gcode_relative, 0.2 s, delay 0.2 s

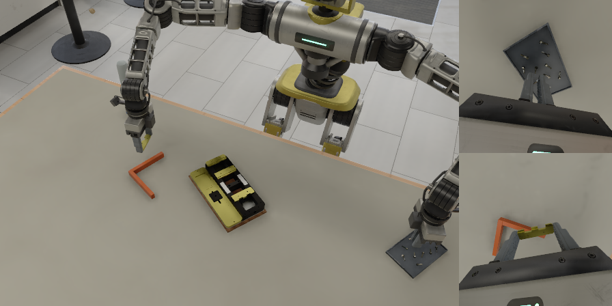R 445 -419 840, 0 -1 -100, -98 -21 0, 69. L 401 445 799, -1 0 -100, 94 34 -1, 10. Base. Camera 1163 249 1799, -61 -30 -74, -45 89 0

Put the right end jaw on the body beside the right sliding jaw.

T1 G91 G1 X6.7 Y45.5 Z0.4 A0.3 B0.2 C-4.8 S59.3
T2 G91 G1 X0.0 Y0.0 Z0.0 A0.0 B0.0 C0.0 S9.9
